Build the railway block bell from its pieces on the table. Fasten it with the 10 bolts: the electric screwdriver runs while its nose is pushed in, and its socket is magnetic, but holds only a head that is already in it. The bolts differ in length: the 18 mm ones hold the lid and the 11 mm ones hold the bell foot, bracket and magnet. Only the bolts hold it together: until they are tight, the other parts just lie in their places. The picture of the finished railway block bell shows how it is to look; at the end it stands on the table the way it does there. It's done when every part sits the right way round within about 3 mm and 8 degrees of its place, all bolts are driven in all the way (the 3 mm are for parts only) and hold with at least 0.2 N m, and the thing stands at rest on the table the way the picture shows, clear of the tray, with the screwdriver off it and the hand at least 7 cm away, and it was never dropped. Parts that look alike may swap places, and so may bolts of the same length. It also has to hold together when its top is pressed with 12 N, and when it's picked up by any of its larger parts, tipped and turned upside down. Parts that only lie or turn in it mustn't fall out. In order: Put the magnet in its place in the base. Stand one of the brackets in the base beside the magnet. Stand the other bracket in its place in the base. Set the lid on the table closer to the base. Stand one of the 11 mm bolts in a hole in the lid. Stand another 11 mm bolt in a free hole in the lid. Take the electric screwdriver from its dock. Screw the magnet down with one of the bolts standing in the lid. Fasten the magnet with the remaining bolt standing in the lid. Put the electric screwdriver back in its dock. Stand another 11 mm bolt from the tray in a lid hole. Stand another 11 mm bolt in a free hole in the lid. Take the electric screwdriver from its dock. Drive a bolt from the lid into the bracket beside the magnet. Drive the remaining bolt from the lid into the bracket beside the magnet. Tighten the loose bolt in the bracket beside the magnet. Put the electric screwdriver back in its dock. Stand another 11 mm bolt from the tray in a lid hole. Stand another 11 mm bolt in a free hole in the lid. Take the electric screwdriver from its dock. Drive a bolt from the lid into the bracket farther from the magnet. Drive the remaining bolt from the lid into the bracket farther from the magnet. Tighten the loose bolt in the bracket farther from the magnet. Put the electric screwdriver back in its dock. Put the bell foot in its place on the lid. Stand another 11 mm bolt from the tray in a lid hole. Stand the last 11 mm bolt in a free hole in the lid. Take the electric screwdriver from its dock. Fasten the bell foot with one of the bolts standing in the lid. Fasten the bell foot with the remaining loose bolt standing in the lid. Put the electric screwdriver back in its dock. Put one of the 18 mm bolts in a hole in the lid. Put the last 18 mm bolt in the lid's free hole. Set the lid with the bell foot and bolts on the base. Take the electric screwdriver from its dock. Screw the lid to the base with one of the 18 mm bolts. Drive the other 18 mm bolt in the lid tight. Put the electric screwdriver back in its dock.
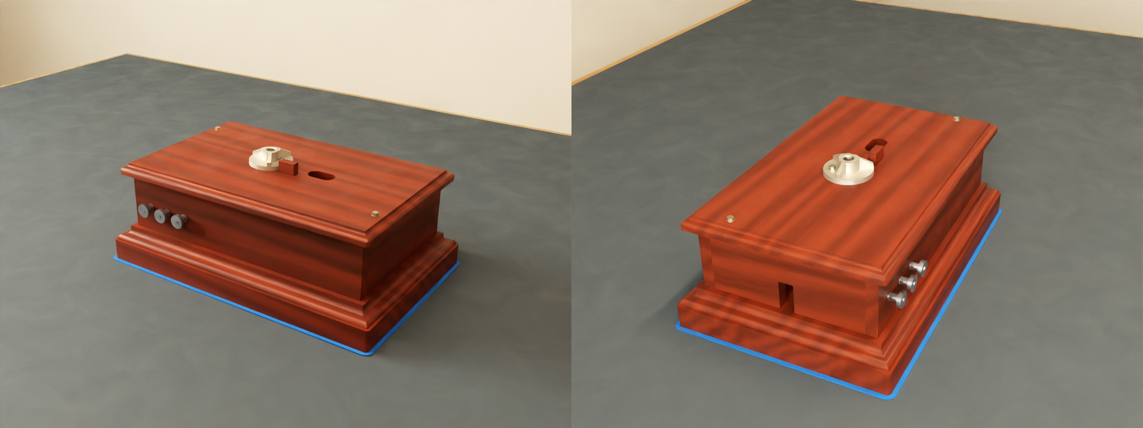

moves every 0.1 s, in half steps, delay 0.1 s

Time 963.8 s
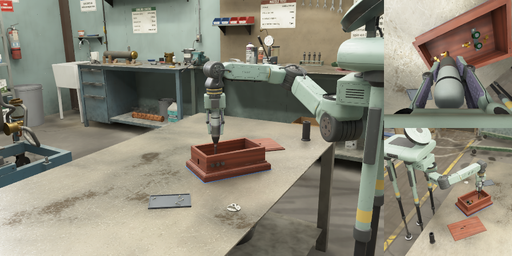C516 R525606615501600500600499499035e610559641

hold
hold
R500506500
hold
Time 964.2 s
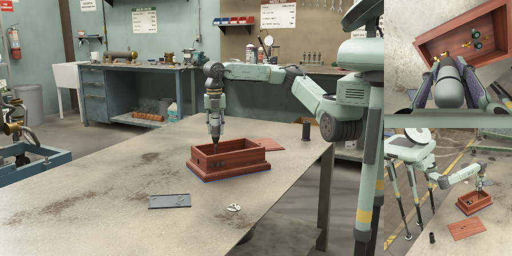C516 R525606615501600500600499499035e610559641

hold
R499506502
hold
R500506500
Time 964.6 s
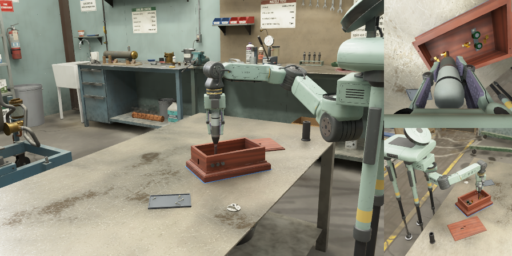C516 R525607615501600499600499499035e610560641

R500506500
hold
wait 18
R500504500
R500498500
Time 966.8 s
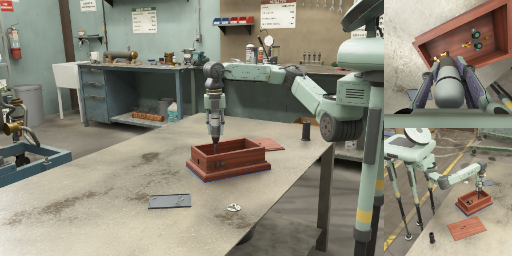C516 R525607615501600500600499499035e610560641

R500494500
R500486500
R500472500
R500454500
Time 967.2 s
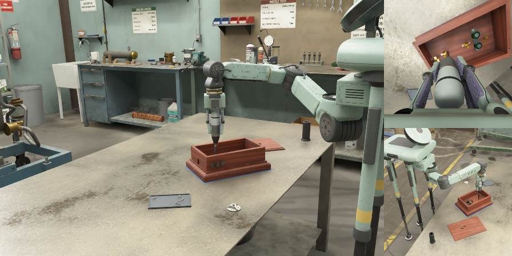C516 R525606615501600500600499499035e610559641

R502442501
R510436506500506500500
R524438516500512500500e519478496
R542448531500520500500
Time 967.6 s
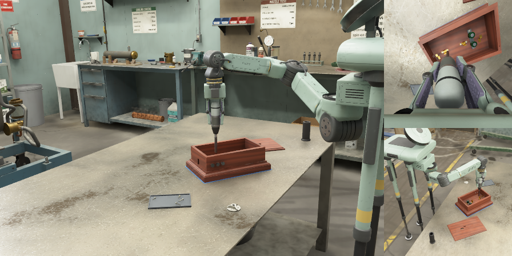C516 R526594616501600500600499497035e610554639

R558468544500526500500
R573482556500528500500
R581488563501526498500
R584492567501526498500
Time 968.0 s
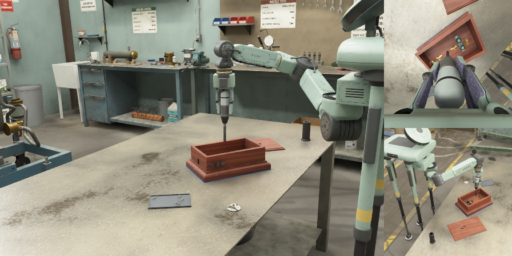C516 R537587625500600500598500479035e623551640

R586496565500526500500
R587496564500524500500
R585494563499522497500e575514495
R583494562499522497500
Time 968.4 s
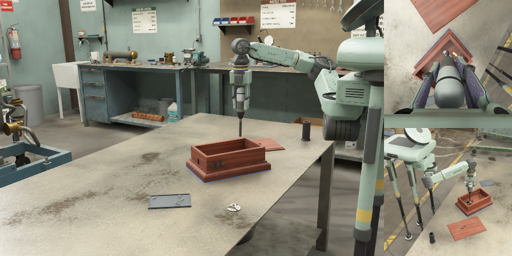C516 R556586639500600500592500461035e642552640

R582496564501522498500
R586496565500522500500
R586494565500522500500
R584494565501522498500
